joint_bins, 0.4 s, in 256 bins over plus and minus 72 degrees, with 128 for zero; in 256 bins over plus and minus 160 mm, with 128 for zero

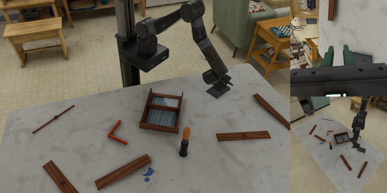R joints 4 63 68 66 51 -36, 690 92 139, 31 69 -65, -9 -66 -75, 24. Torso joints 543. Base. Camera 1077 -1041 1172, -50 49 -71, 72 69 -3

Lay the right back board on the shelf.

118 145 107 134 129 143 55 128 128 128 128
